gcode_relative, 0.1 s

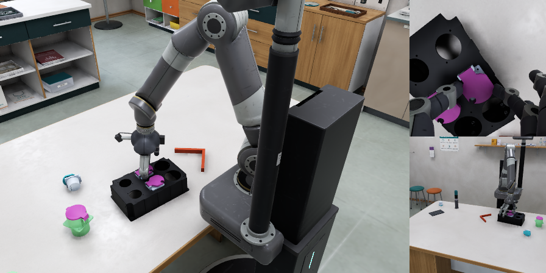R 453 135 95, 9 2 -100, 72 -69 5, 47, tips 0 -36 175, 30 95 176, 0 34 178, -30 95 176. Base. Camera -377 686 915, 57 -59 -57, -71 -70 1

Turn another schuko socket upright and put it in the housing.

G91 G1 X0.0 Y0.0 Z0.0 A0.0 B0.0 C0.0 S49.8
M100 (thumb) 0.0 -1.2 0.0
M100 (middle) 0.0 1.2 0.1
